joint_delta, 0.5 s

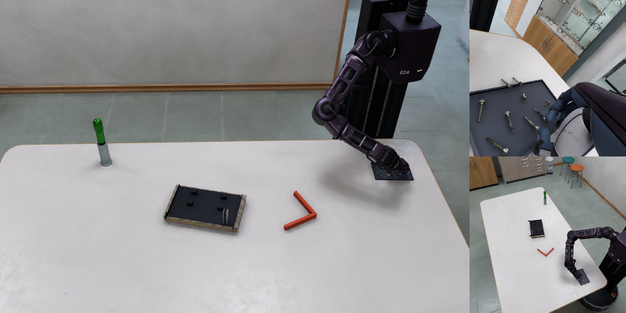R joints 44 50 -77 98 102 -57 -72, 344 -110 20, -14 6 -99, -23 97 9, 2, tips 15 29 91, 16 50 91, 5 37 62, -8 34 55, -18 33 50. Torso joints 686. Base. Camera 1550 -1029 1328, -73 17 -66, 22 97 1

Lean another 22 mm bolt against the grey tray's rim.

R481494490499486507487501t500500500i500500500m500500500r500500500l500500500
